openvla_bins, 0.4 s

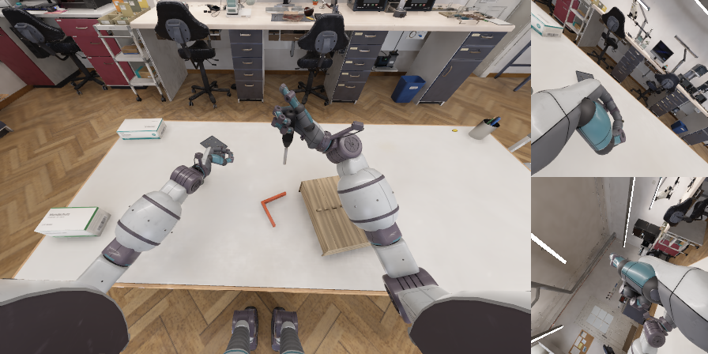R 13 -144 481, -84 22 -49, -44 -81 39, 0, tips 86 117 98, 31 51 95, 8 40 80. L -153 -102 820, 83 -12 55, 50 60 -63, 0, tips 25 -49 133, 28 -65 136, 9 -56 78. Base. Camera 763, 0 -59 -81

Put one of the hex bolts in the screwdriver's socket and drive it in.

77 115 89 128 128 128 0 128 128 128 128 128 128 128 128 128 167 146 82 162 175 114 0 128 128 128 128 128 128 128 128 128 128 128 128
